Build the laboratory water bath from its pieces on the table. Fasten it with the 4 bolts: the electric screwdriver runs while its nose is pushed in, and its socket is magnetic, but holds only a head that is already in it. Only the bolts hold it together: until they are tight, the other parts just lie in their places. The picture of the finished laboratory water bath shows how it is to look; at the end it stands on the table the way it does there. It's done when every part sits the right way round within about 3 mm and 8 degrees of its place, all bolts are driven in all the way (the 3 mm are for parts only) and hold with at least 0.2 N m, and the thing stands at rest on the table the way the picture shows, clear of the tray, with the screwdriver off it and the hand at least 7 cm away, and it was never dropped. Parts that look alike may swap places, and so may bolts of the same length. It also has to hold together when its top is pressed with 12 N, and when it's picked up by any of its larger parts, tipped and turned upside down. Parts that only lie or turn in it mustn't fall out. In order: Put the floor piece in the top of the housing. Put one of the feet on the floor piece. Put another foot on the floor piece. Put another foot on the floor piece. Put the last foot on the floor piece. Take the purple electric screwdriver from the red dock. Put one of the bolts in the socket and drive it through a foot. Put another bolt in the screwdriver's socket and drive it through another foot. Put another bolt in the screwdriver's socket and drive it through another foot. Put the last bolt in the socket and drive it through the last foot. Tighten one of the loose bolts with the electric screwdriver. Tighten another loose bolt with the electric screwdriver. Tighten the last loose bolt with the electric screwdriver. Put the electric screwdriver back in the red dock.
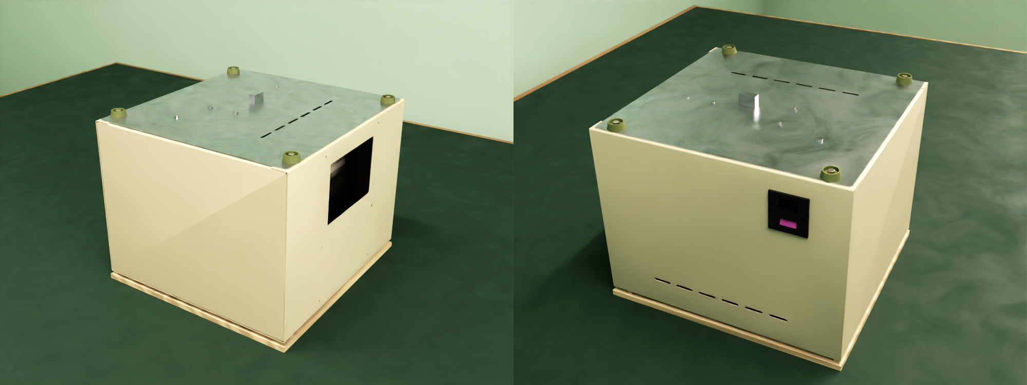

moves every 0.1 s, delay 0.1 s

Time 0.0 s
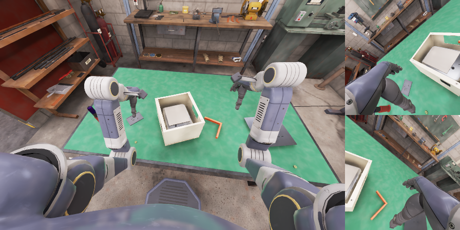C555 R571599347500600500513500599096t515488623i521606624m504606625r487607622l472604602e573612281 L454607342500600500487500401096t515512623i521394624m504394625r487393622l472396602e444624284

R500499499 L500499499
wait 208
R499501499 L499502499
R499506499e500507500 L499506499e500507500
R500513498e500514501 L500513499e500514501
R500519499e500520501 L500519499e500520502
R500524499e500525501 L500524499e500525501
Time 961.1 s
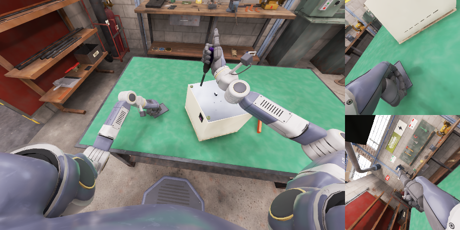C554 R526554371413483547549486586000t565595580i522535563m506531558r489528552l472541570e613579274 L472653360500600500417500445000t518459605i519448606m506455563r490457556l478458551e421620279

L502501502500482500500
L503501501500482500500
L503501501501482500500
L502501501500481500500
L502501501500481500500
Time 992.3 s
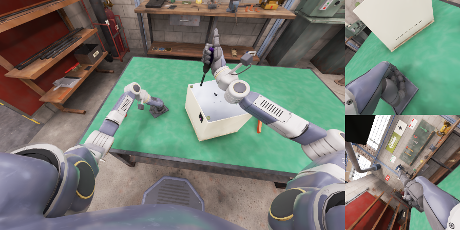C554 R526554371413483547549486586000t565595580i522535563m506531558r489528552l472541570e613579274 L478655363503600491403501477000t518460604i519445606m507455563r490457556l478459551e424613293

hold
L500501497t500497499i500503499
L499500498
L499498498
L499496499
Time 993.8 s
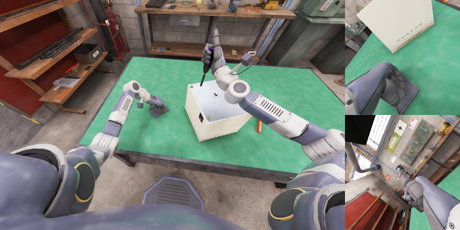C554 R526554371413483547549486586000t565595580i522535563m506531558r489528552l472541570e613579274 L478652362503600491403501477000t518459605i519446607m507455563r490457556l478459551e429615292

L500496499t500498499i500503498m500500501r500500501
Lt500499499m500500502l500500501
Li500502499m500500503r500501502l501501502
Lt500499500m500501503r500501503l501501502
Lm500501503l501501502
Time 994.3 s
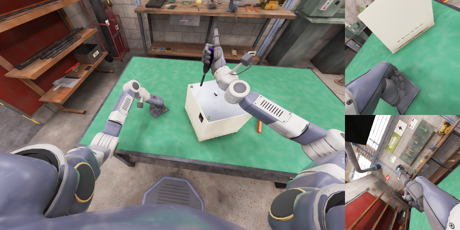C554 R526554371413483547549486586000t565595580i522535563m506531558r489528552l472541570e613579274 L478651362503600491403501477000t518459605i519446607m507455564r490458557l478459552e429615292

L500499499t500499500i500501499r500500502l500500502
Lm500500502r500500502l500500502
Lm500500502
hold
hold
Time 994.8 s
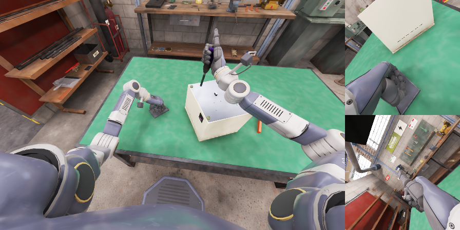C554 R526554371413483547549486586000t565595580i522535563m506531558r489528552l472541570e613579274 L478651362503600491403501477000t518459606i519446607m507457568r490459561l479460555e429615292

hold
Lm500500501r500501501
Ll500501501
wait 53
R499498498 L499498499
R493494497 L498492500501500501500
R486490495 L496485502503501503500
R479493493 L491486505506502507500
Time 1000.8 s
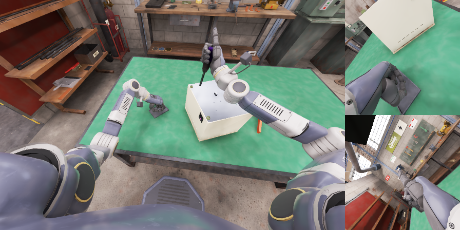C554 R524553371413483547549486586000t565595580i522535563m506531558r489528552l472541570e613578275 L477649363502600492403500477000t518459606i519446607m507457569r490459562l478461556e429615292

R475500492 L486490509509503510500
R479505493 L483495510511504512500
R486507495 L482498511512505513500
R493504497 L482499512512505513500
L482499512512505513500
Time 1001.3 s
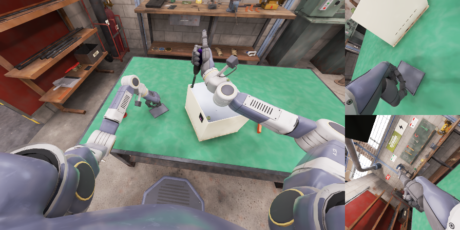C554 R514554368413483547549486586000t565595580i522535563m506531558r489528552l472541570e609577281 L468645369481598512403484482000t518459606i519446607m507457569r490459562l478461556e427613294

L483497512512506513500
L483496511512506514500
L484495512512506514500
L485495511511507513500
L486493511511507513500
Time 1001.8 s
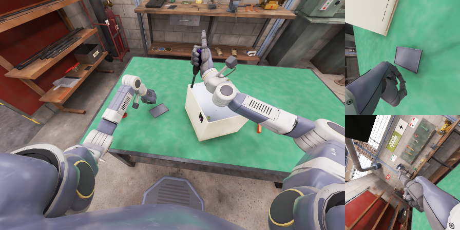C554 R514554368413483547549486586000t565595580i522535563m506531558r489528552l472541570e609577281 L458643378461585536408463487000t518459606i519446607m507457570r490459562l478461556e424612293

L486492510511507513500
L486490510511507514500
L487489510510507514500
L488487511510508513500e491494501
L488487510510508513500
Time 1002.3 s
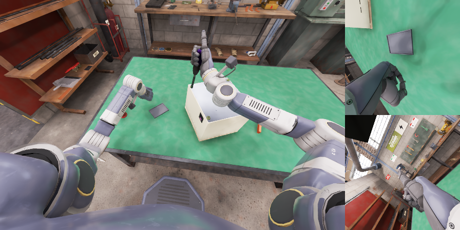C554 R514554368413483547549486586000t565595580i522535563m506531558r489528552l472541570e609577281 L450638385448564557418443490000t518459606i519446607m507457570r490459562l478461556e421611292

L489486509510508514500
L492486509509508514500
L494485508509508514500
L495485508509508514500
L496484508509509514500
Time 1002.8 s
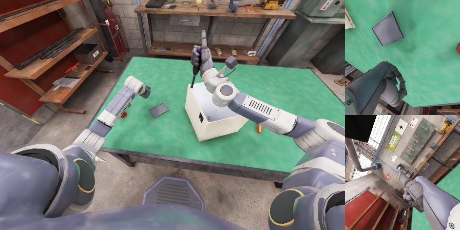C554 R514554368413483547549486586000t565595580i522535563m506531558r489528552l472541570e609577281 L445629391445537575434425489000t518459606i519446607m507457570r490459562l478461556e416609292

L497484507508509514500
L498484506508508514500
L500483505509509514500
L501483504508509514500
L502483504508508514500
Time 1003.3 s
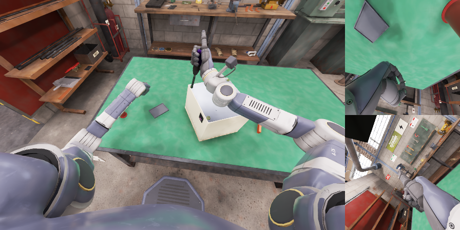C554 R514554368413483547549486586000t565595580i522535563m506531558r489528552l472541570e609577281 L445620396453511588454412486000t518459606i519446607m507457570r490459562l478461556e413607291

L504484504508509514500
L505485503508509515500
L506484503508509515500
L508484502507509514500
L510486500507509514500
